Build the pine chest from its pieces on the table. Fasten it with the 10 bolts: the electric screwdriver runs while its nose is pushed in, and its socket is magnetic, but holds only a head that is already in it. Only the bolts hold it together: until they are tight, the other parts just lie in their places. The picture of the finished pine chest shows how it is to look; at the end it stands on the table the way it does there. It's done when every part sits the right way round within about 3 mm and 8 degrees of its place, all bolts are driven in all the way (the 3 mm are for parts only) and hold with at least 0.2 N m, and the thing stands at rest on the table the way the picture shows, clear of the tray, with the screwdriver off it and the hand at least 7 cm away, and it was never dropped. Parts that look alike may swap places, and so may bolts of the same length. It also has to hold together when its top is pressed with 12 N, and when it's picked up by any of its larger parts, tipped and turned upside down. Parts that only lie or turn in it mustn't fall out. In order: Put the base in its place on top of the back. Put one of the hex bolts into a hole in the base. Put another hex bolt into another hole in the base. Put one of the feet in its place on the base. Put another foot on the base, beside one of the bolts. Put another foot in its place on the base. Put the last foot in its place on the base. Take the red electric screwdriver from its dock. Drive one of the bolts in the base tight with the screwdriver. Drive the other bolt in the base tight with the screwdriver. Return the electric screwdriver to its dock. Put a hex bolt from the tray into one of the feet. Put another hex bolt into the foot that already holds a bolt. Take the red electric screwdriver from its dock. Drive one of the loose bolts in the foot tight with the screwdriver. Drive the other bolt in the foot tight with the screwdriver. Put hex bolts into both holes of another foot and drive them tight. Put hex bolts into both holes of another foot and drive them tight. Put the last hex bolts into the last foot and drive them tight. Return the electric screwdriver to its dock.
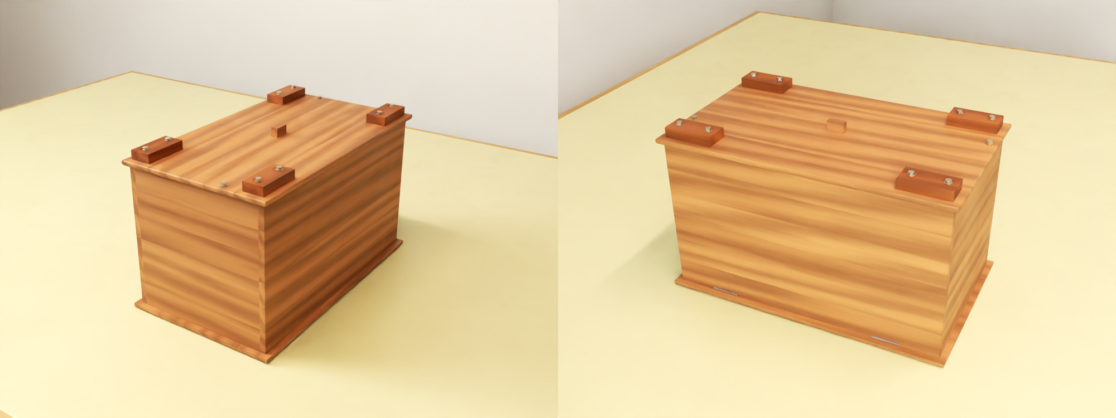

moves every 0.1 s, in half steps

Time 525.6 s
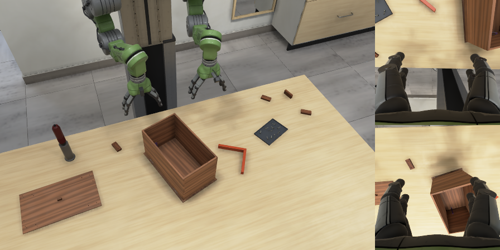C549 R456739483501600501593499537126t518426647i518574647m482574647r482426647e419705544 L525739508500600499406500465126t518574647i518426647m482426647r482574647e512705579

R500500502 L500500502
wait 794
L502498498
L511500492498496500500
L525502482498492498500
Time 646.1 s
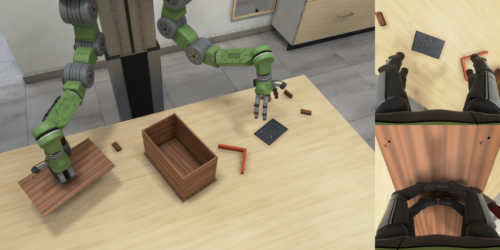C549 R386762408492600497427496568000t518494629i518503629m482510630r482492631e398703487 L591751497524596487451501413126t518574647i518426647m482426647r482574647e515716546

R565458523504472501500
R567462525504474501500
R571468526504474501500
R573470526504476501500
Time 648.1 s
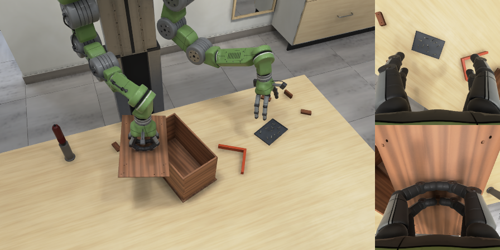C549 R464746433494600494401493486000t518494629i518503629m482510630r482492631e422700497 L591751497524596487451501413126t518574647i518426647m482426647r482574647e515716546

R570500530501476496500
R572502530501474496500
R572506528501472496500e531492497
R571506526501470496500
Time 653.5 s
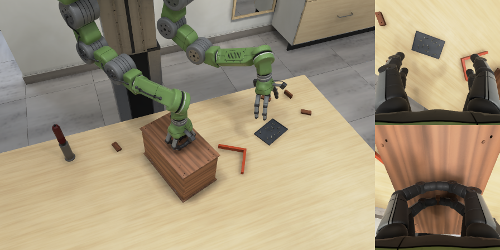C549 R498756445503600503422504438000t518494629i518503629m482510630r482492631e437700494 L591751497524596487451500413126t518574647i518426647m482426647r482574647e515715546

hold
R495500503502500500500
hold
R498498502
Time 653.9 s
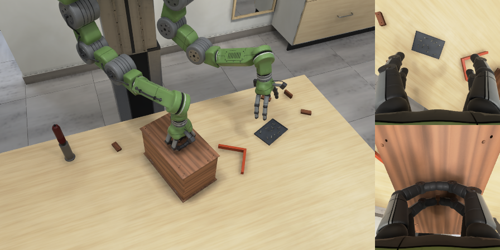C549 R497757445503600504422505438000t518494629i518503629m482510630r482492631e437700494 L591751497524596487451500413126t518574647i518426647m482426647r482574647e515715546

hold
Re502508498
hold
hold
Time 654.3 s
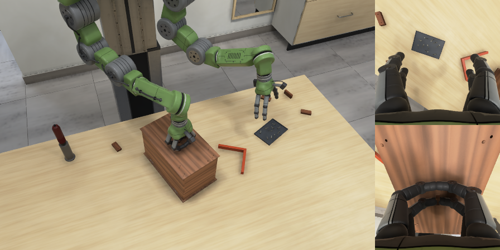C549 R498757445503600504422505438000t518494629i518503629m482510630r482492631e437702493 L591752497524596487451500413126t518574647i518426647m482426647r482574647e515716546

hold
hold
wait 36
R496498501
R496500501
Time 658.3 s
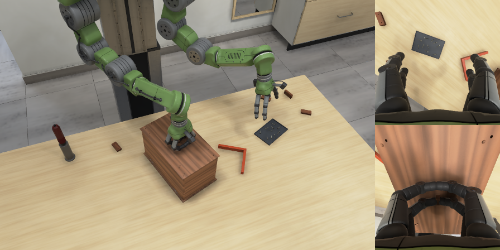C549 R498757445503600504422505438000t518494629i518503629m482510630r482492631e437701493 L591751497524596487451500413126t518574647i518426647m482426647r482574647e515716546

R496502501
R498502502
R498502502
R498502502
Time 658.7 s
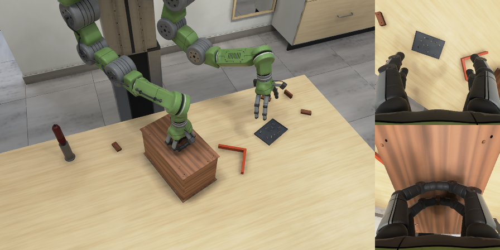C549 R498758445503600504422505438000t518494629i518503629m482510630r482492631e437702493 L591751497524596487451500413126t518574647i518426647m482426647r482574647e515716546

hold
R496500501
hold
hold
hold
hold
hold
hold
hold
hold
hold
hold
hold
hold
Rt500507496i500489493r500514491
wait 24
Rt500503498i500494496m500491494r500510494
Rt500494501i500505500m500501498r500499498
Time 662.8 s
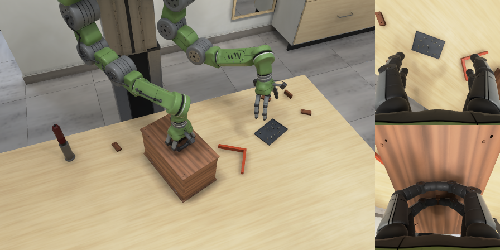C549 R497758445503600504422505438000t518494629i518502628m482509630r482492630e437702493 L591751497524596487451500413126t518574647i518426647m482426647r482574647e515716546

Rt500487503i500516502m500509500r500490500
Rt500486504i500517503m500511501r500488501
R498498502t500491501m500510502r500490501
Ri500506501m500505501
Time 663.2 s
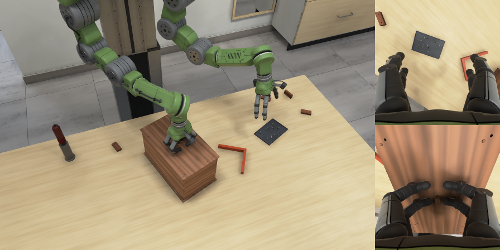C549 R497758445503600504422505438021t518481632i518518631m482518630r482482631e437702494 L591751497524596487451500413126t518574647i518426647m482426647r482574647e515716546

Ri500502500
hold
Ri500501500
hold
Ri500501500
Ri500501500
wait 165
R498494502
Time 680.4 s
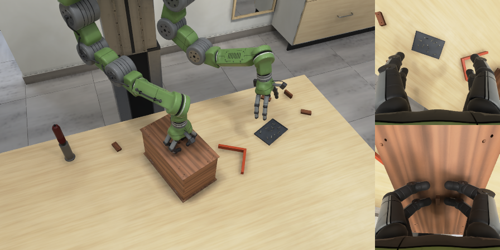C549 R497758445503600504422505438025t518480631i518520630m482520631r482480630e437702493 L591751497524596487451500413126t518574647i518426647m482426647r482574647e515716546

R496488501
R486478498500504500500
R474468496498508498500
R453464490496514497500
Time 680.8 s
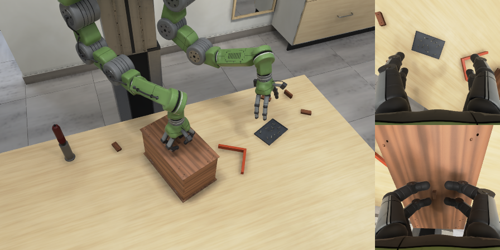C549 R494753444504600503419505441025t518480631i518520630m482520631r482480630e436701494 L591751497524596487451500413126t518574647i518426647m482426647r482574647e515716546

R431468487494522497500
R412478480494526497500
R401488474494526499500
R398496469494524499500
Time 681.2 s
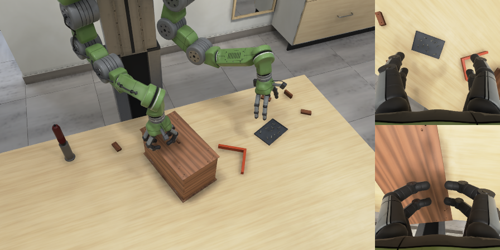C549 R476749440507600497410505456025t518480631i518520630m482520631r482480630e425703498 L591751498524596487451500413126t518574647i518426647m482426647r482574647e515716546

R399498463494524499500
R400500457496522501500
R405500450496520501500
R407502446496518501500
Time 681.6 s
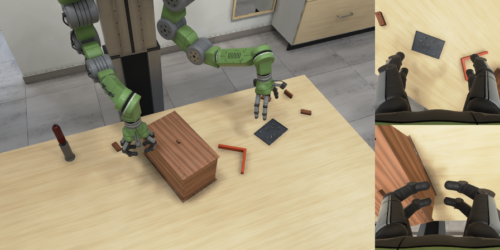C549 R459749431507600493405504469025t518480631i518520630m482520631r482480630e416705500 L591751497524596487451500413126t518574647i518426647m482426647r482574647e515716546

R410502445494518501500
R407502446494518501500
R405504452494518501500
R401504460496516501500
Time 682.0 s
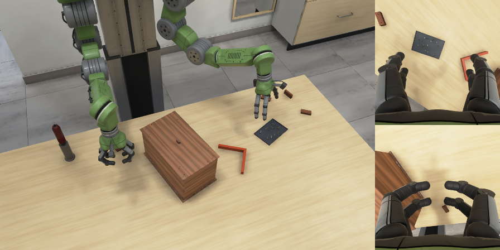C549 R437750419506599489402504482025t518480631i518520630m482520631r482480630e411706498 L591751497524596487451500413126t518574647i518426647m482426647r482574647e515716546

R401504463496516501500
R400502467494516501500
R398504469494516501500
R396504477496518501500
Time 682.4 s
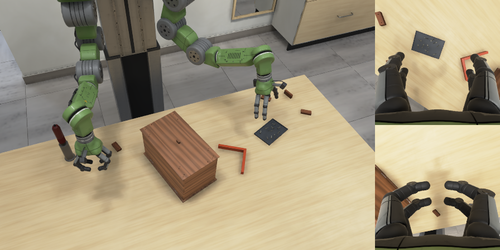C549 R416751412504599485400504494025t518480631i518520630m482520631r482480630e405707497 L591751497524596487451500413126t518574647i518426647m482426647r482574647e515716546

R396502481493518503500
R395502485493520503500
R394506489493520503500
R395506495493522503500
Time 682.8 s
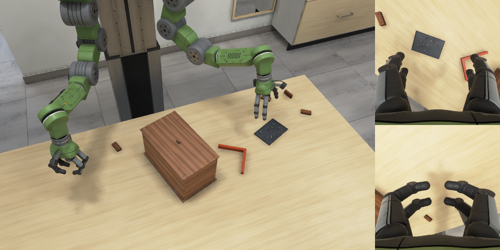C549 R397752409501598481400503506025t518480631i518520630m482520631r482480630e399708496 L591751497524596487451500413126t518574647i518426647m482426647r482574647e515716546

R397504499493526503500
R406506507493528505500
R421506513493526505500
R444506519495520503500
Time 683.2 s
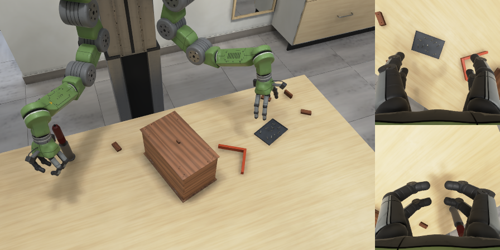C549 R375754410495597477404501526025t518480631i518520630m482520631r482480630e395710498 L591751497524596487451500413126t518574647i518426647m482426647r482574647e515716546

R465502519495516503500
R484500512
R495500505
R498500502
hold
